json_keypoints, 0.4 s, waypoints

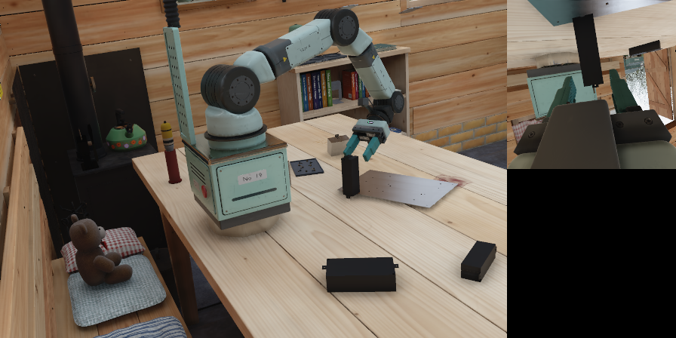R 369 -6 116, -79 -39 -48, 44 -90 0, 55. Camera -417 -1296 622, 32 89 -33, 92 -37 -11
{"arm": {"points": [463.5, 40.4, 173.9, 352.6, 27.3, 116.1, 385.7, -39.7, 116.1]}}

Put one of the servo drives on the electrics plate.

{"arm": {"points": [442.4, 28.0, 158.0, 331.2, 14.6, 100.9, 364.3, -52.4, 101.0]}}
